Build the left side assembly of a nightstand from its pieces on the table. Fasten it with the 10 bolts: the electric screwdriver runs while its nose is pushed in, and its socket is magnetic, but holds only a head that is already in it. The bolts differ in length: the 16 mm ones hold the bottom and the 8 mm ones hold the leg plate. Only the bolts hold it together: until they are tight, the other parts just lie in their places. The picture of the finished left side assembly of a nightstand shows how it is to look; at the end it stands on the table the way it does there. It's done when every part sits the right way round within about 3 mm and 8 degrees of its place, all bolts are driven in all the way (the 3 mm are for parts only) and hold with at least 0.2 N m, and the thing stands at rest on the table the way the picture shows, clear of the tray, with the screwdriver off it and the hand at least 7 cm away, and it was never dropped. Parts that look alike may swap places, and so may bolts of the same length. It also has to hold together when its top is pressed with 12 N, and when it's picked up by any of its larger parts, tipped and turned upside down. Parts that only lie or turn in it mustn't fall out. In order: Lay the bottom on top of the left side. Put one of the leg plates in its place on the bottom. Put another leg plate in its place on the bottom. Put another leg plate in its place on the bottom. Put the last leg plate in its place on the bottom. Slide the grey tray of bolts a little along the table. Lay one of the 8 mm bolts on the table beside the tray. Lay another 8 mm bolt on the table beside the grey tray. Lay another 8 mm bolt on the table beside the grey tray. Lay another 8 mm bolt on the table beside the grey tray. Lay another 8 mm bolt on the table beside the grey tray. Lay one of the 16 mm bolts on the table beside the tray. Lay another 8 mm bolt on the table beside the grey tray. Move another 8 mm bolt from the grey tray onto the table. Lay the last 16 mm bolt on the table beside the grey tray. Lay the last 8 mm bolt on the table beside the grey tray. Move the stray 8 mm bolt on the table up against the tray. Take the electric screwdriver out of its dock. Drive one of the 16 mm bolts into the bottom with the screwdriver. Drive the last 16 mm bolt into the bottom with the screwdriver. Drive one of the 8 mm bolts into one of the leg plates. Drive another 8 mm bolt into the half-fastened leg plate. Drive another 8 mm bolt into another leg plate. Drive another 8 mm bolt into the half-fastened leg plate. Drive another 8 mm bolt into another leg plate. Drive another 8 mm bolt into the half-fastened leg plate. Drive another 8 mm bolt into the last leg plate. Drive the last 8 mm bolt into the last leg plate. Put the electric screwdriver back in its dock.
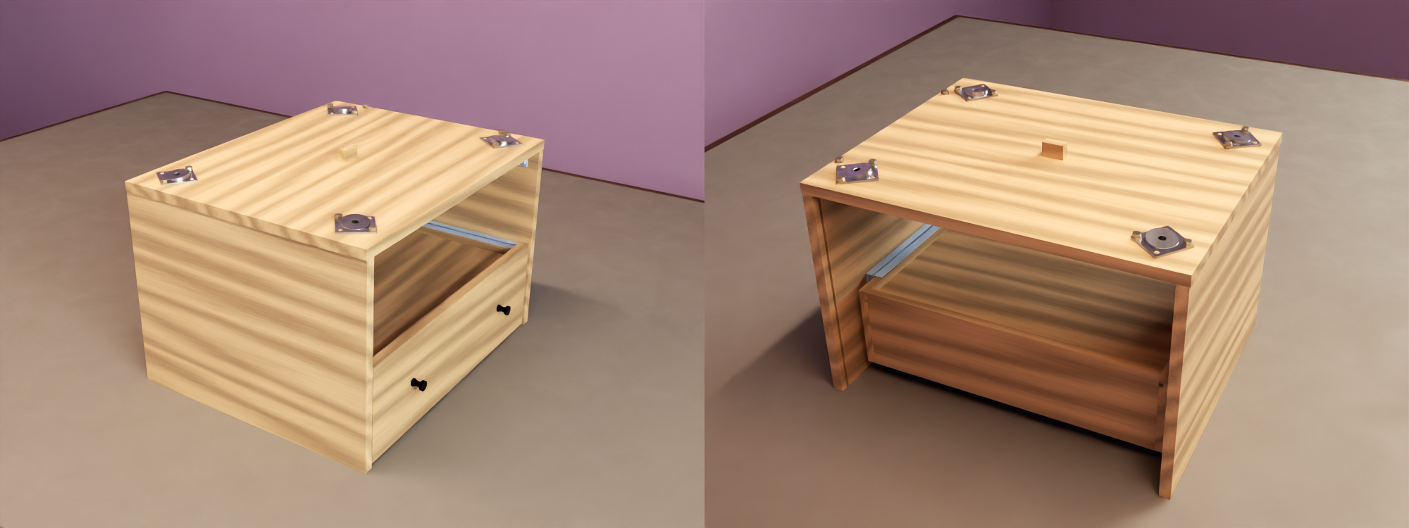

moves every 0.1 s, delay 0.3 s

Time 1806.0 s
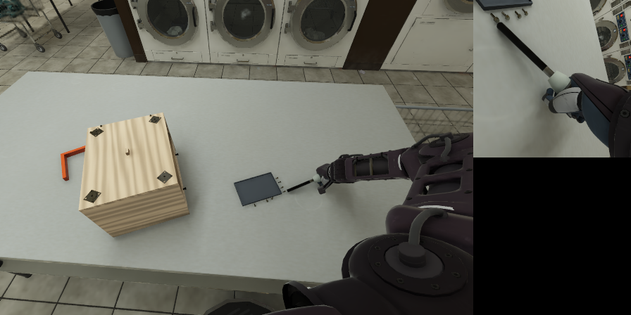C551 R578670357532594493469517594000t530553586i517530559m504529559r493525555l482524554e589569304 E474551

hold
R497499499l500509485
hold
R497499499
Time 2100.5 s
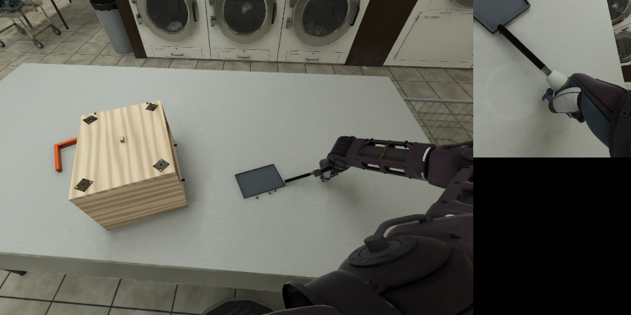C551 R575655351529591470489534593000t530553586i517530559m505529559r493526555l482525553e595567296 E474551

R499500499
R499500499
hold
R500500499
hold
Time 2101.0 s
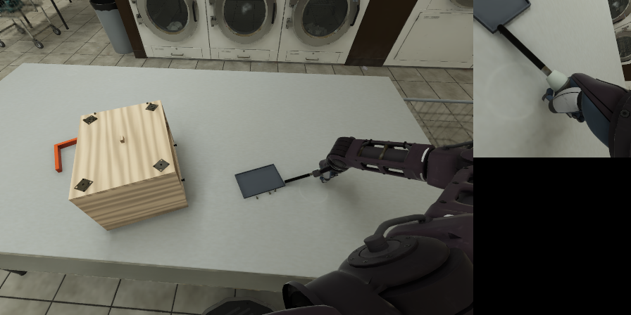C551 R575655351529591470489535593000t530553586i517530559m505529559r493526555l482525553e595567297 E474551

Rm500509492l500509487
hold
hold
hold
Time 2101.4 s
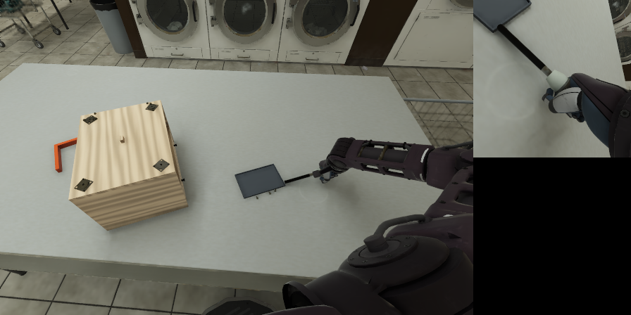C551 R575656350529591470489534593000t530553586i517530559m505529559r493526555l482525553e595567297 E474551

hold
R499499500l499509487
R499499501
Ri500509487m500509491
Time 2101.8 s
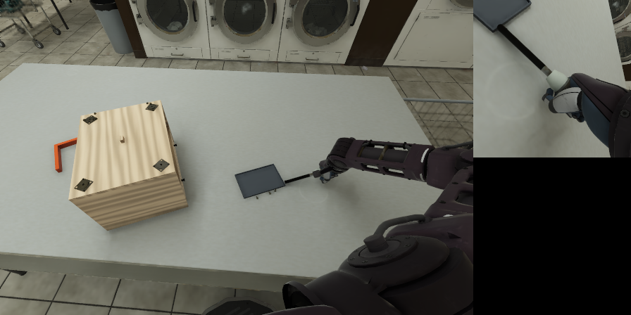C551 R575656350529591470489534593000t530553586i517530559m505529559r493526555l482525554e595567297 E474551

R499498501
R499498502
R498499502i501509487
R498499502
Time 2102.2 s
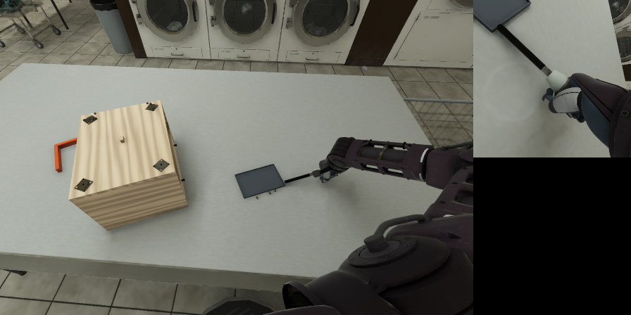C551 R575656351529591470489535593000t530553586i516530559m505529559r493526555l482525554e595567297 E474551

hold
R499499501
R499500501l500509486
R499499502
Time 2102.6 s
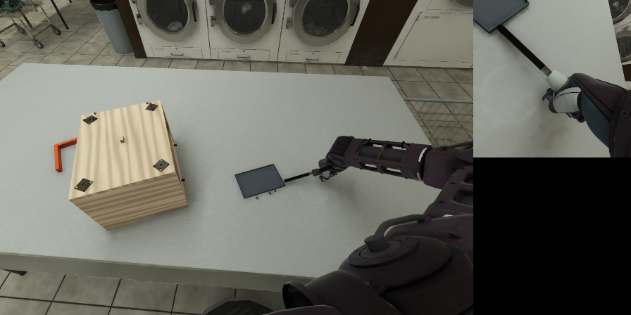C551 R575656352529591470489535593000t529553586i516530559m505529559r493526555l482525554e594568297 E474551

hold
R498498501
R498498499
R499497498
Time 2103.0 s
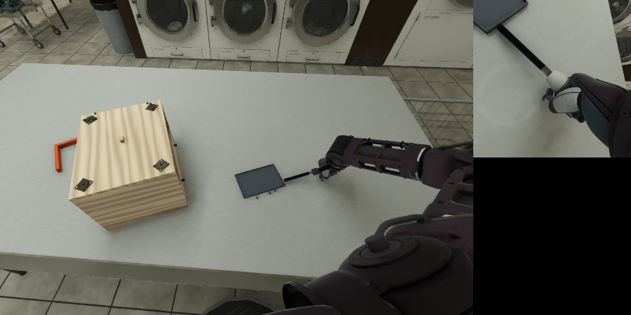C551 R575656353529591470489534593000t529553586i516530559m505529559r493526555l482525553e594569297 E474551

Rr498510491
hold
hold
hold
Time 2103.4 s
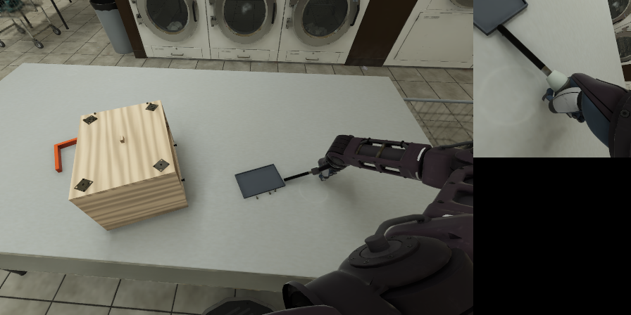C551 R575655353529591470489534593000t529553586i516530559m505529559r492526555l482525553e594568297 E474551

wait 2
R499499501500499501500i502509487r499510490
R499498504500497501500
R499498507501494500500
R498498508501493500500
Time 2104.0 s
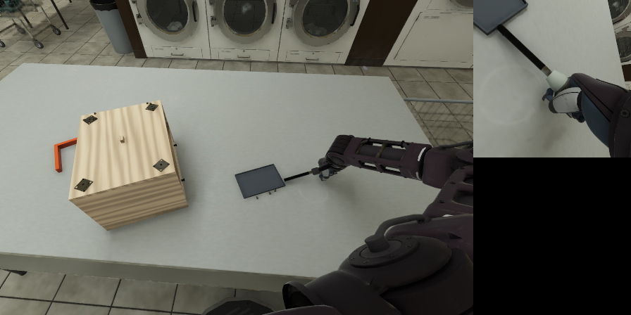C551 R575655353529591470489535593000t529553586i516530559m505529559r492526555l482525553e594568297 E474551

R498498508500493500500i501509487
R498497508500493500500
R499497508501492500500
R499497508501492500500r499510490
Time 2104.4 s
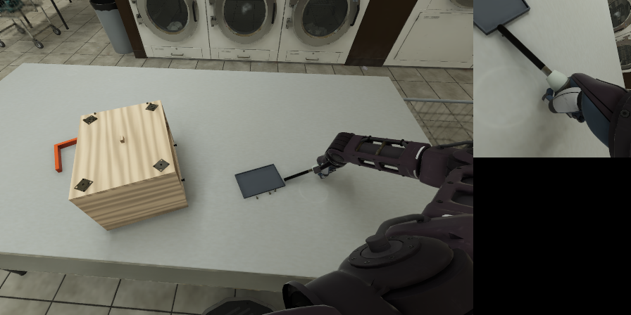C551 R574655356531591472481534592000t530553586i517530559m505529559r492525555l482525553e594569298 E474551

R499497508500493500500m499509491
R502497508500496500500
R505498508
R508498508
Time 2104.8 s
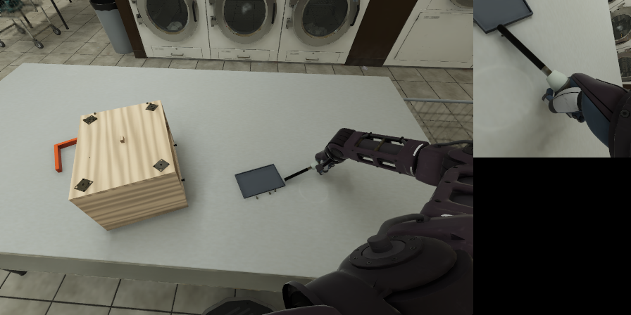C551 R574655359534591476471534589000t530553586i517530559m505529559r492525555l482525553e593570299 E474551

R507498507
R504498504
R501499501501499500500
hold
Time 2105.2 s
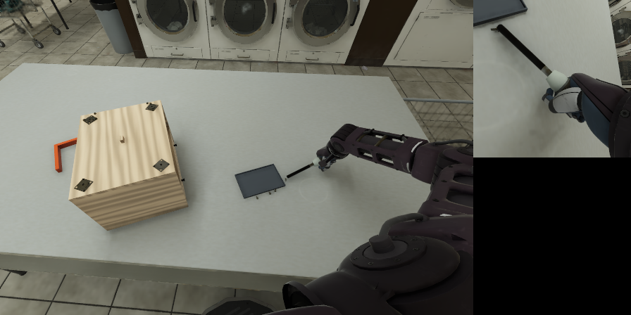C551 R577654363535591477469535589000t530553586i517530559m504529559r492525555l482525553e591571300 E474551

hold
Rm500509491
Rr500510491
hold
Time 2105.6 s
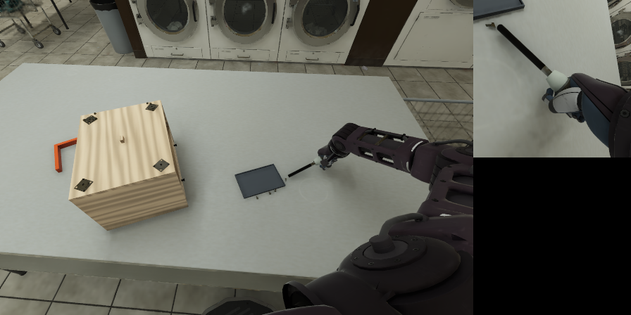C551 R578655364535591478469534589000t530553586i517530559m504529559r492525555l482525553e591571300 E474551

hold
hold
Rr499510490
hold
hold
hold
Rr498510490
hold
Ri500509487
hold
hold
Ri501509487
hold
hold
Rm500510492
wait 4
Rm500509491
hold
hold
Rr499510491
hold
hold
hold
Ri502509487
hold
hold
Ri501509487
hold
hold
hold
Rr500510490
hold
hold
Rr499510490
hold
Rl501509486
hold
hold
Rr498510490l500509486
hold
hold
R498498499
R496498498
R494497496
R493497495
R493497495
R493498495499500500500l499509486
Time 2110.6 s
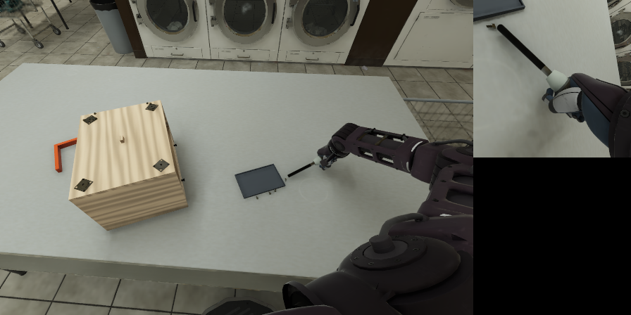C551 R577654364535591478469534589000t530553586i517530559m505529559r492525555l482525553e591571300 E474551

R493498495
R495500497
R498502498m499509491
R499502499
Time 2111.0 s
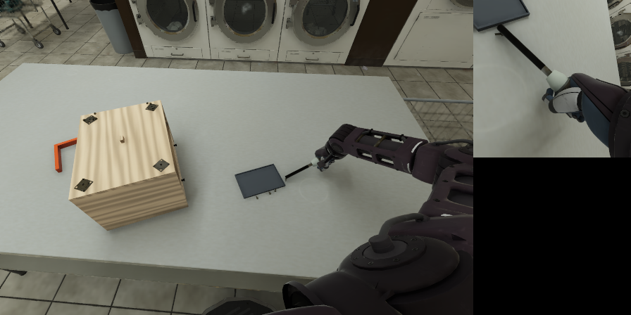C551 R575654362535591477469534588000t530553586i517530559m505529559r492525555l482525553e592571300 E474551

Ri500509487
hold
hold
Ri501509487
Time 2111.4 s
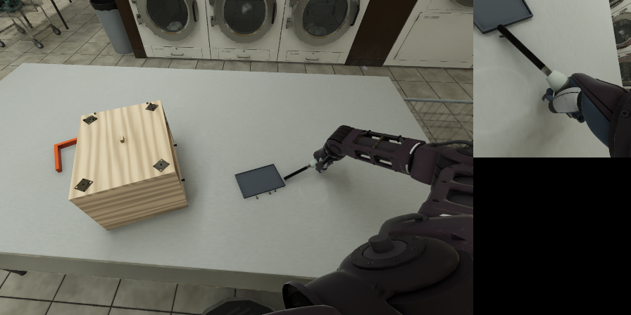C551 R574655361535591477469535588000t530553586i517530559m504529559r492525555l482525553e591571300 E474551

hold
Rm500509491
R499499499
Rr499510490
R498500499l500509487
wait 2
R499499499
hold
R499500499r500510491
